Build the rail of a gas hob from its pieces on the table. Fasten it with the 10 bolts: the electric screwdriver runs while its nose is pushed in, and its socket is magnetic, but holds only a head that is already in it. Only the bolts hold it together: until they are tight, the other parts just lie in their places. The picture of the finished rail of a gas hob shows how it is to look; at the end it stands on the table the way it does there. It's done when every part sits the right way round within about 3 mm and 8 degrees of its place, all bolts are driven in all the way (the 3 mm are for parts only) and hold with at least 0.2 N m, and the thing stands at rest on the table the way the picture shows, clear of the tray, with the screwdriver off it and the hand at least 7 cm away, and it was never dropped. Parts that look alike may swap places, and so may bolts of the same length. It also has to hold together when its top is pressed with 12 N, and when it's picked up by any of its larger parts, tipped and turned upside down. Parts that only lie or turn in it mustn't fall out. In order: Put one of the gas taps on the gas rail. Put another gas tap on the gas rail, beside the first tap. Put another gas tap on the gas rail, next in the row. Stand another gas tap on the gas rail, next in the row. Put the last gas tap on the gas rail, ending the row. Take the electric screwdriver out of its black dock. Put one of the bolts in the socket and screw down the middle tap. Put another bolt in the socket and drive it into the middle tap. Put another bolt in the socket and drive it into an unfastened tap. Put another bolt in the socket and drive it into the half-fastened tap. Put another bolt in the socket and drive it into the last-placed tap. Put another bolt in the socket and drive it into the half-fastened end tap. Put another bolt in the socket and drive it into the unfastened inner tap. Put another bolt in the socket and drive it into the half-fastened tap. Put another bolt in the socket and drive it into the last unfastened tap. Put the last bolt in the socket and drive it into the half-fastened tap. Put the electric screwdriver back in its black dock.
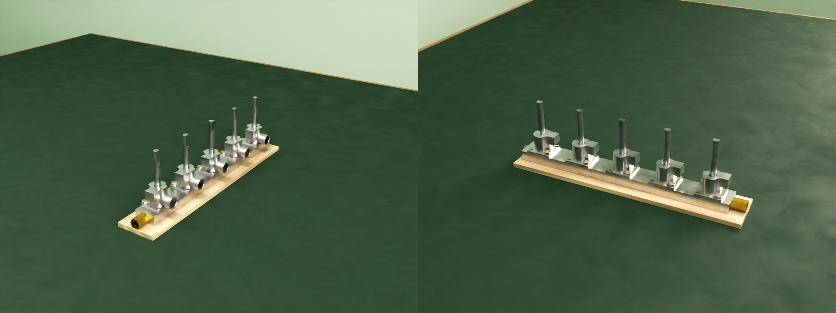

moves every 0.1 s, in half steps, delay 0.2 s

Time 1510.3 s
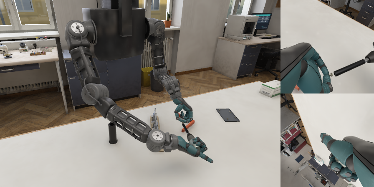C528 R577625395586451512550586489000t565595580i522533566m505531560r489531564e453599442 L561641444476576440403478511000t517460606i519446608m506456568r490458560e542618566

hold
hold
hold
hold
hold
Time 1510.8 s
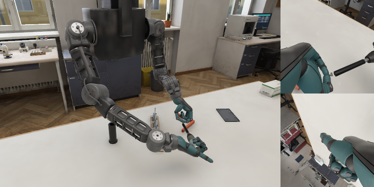C528 R577625395586451512550586489000t565595580i522533566m505531560r489531564e453599442 L561641444476576440403478511000t518460606i519446608m506456568r490458560e542618566

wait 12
L498502497t500497498i501504498m500500499r500500499
L499502494501498497500m500499498
L499502491r500500498
L500502493m500499498r500499498
L501500495499500498500
L502500496
L501502497m500500499
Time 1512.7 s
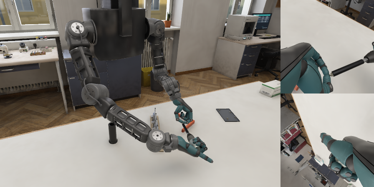C528 R577625395586451512550586489000t565595580i522533566m505531560r489531564e453599442 L561642443478577440403480510000t517460606i519447608m506455565r490458558e542618564

L501504497
L502506499503500501500t501496498
L503504498505498501500r500500499
L502502496512496500500
L501496497520494502500e509500463
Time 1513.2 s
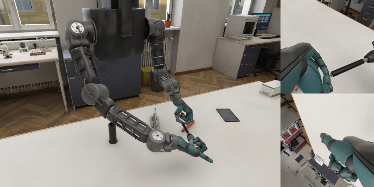C528 R577625395586451512550586489000t565595580i522533566m505531560r489531564e453599442 L561643442478578442403479509000t517460606i519447608m506455565r490457557e542618563

L496492498525492504500e526496453
L498490497527492503500e537492448
L500494500522494506500e532492459
L502496499511500515500e525494479
L502498499501504522500e520496495
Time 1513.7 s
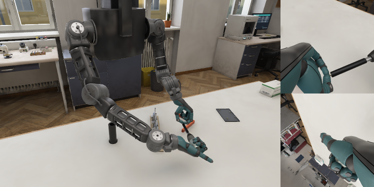C528 R577625395586451512550586489000t565595580i522533566m505531560r489531564e453599442 L561642442477587457403474498000t518460606i519447608m506455565r490457557e548617552

L502500499500504523500
L503498498498502517500
hold
L500500500499500503500
hold
